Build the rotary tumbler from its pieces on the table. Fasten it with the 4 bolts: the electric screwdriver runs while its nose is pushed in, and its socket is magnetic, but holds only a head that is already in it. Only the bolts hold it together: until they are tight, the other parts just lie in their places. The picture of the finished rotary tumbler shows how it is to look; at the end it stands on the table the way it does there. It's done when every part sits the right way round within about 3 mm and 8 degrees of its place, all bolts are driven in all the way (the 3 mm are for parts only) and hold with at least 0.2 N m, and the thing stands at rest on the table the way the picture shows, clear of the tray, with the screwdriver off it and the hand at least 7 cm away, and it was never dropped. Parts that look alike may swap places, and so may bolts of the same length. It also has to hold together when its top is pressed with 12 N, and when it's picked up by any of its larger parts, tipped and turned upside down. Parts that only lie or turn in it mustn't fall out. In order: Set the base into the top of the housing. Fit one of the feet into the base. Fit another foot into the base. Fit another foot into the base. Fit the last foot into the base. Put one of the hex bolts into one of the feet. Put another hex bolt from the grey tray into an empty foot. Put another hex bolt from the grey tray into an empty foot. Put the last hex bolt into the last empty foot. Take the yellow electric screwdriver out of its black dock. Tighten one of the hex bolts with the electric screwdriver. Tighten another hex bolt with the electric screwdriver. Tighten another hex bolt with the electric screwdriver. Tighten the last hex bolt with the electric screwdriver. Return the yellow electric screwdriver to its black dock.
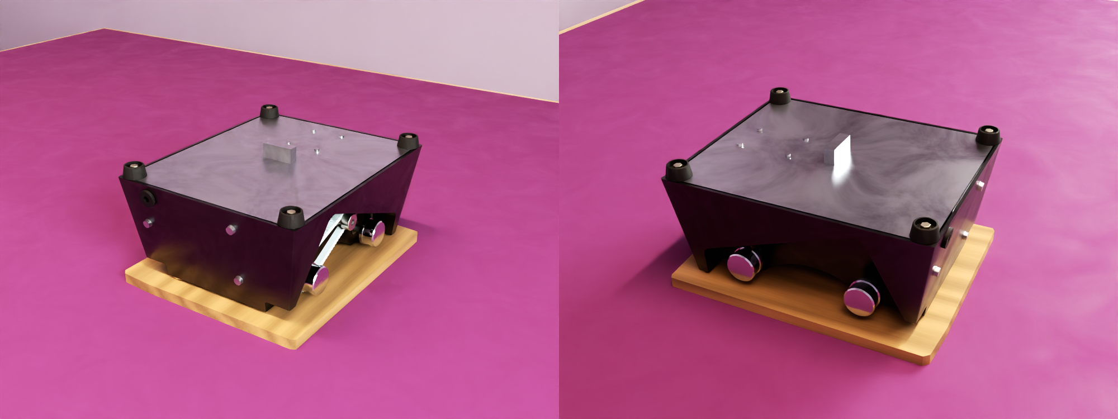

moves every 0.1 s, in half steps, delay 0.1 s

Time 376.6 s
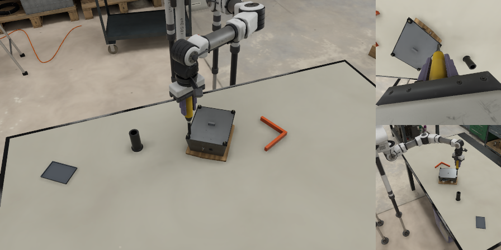C546 R494683441501600500421500439030e552634509

hold
hold
hold
hold
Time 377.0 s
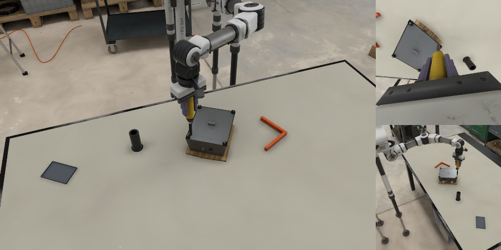C546 R495684440501600500421500439030e551634509

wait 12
R494498505
R485498516
R481498521
R488500513
R497502503
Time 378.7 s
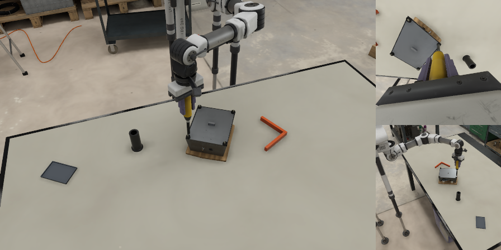C546 R492684442501600500421500439030e552634509

R500504500
R500504500
hold
hold
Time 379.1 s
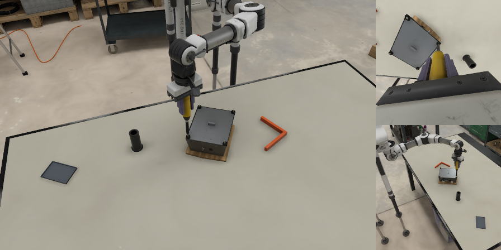C546 R492684443501600500421500439030e552634509

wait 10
R501500502
hold
R501502502
hold
